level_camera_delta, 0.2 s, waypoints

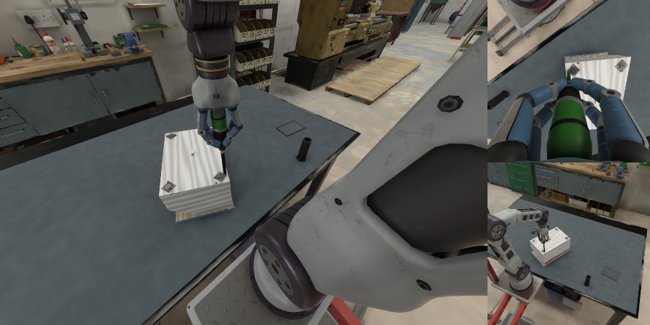R -57 258 338, -1 100 0, -98 -1 -19, 4, tips 18 -10 145, 18 10 145, -18 12 145, -18 -12 145. Base. Camera 570, 0 72 70, 100 0 0

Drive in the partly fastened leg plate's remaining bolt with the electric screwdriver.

R499500503499501499496t496525484i505464475m505461473r505538473 B500500500
